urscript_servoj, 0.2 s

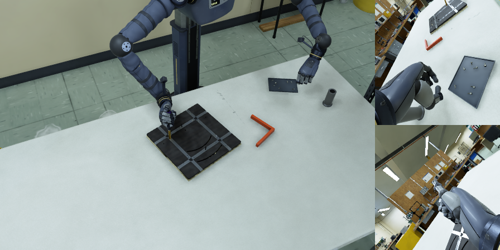R joints 35 77 -100 101 119 91 54, 443 -495 192, 97 20 12, 18 -97 19, 0, tips 66 95 80, 22 34 64, 6 30 59, -11 26 53, -28 40 72. L joints 51 42 -64 77 -86 58 122, 556 189 73, 0 0 -100, -22 98 0, 1, tips 17 -35 107, 18 -59 108, 6 -44 74, -10 -40 66, -21 -39 59. Torso joints 739. Base. Camera 1246 -1119 1369, -49 41 -77, 64 77 0
servoj([0.6075, 1.3435, -1.7532, 1.7610, 2.0806, 1.5959, 0.9418]) # right
rq_move(255) # right
set_thumb([0.066, 0.095, 0.080]) # right
set_index([0.022, 0.034, 0.064]) # right
set_middle([0.006, 0.030, 0.059]) # right
set_ring([-0.011, 0.026, 0.053]) # right
set_little([-0.028, 0.040, 0.072]) # right
servoj([0.8885, 0.7337, -1.1239, 1.3408, -1.4931, 1.0134, 2.1232]) # left
rq_move(251) # left
set_thumb([0.017, -0.035, 0.107]) # left
set_index([0.018, -0.059, 0.108]) # left
set_middle([0.006, -0.044, 0.074]) # left
set_ring([-0.010, -0.040, 0.066]) # left
set_little([-0.021, -0.039, 0.059]) # left
set_torso([0.739])
set_base([0.000, 0.000, 0.0000])

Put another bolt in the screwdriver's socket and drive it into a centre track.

servoj([0.6026, 1.3314, -1.7543, 1.7461, 2.0802, 1.6026, 0.9560]) # right
set_thumb([0.064, 0.096, 0.080]) # right
set_index([0.021, 0.034, 0.062]) # right
set_middle([0.005, 0.032, 0.059]) # right
set_ring([-0.011, 0.028, 0.051]) # right
set_little([-0.028, 0.040, 0.070]) # right
servoj([0.8899, 0.7316, -1.1247, 1.3390, -1.4941, 1.0143, 2.1245]) # left
rq_move(252) # left
set_ring([-0.010, -0.041, 0.066]) # left
set_base([0.000, 0.000, 0.0001])
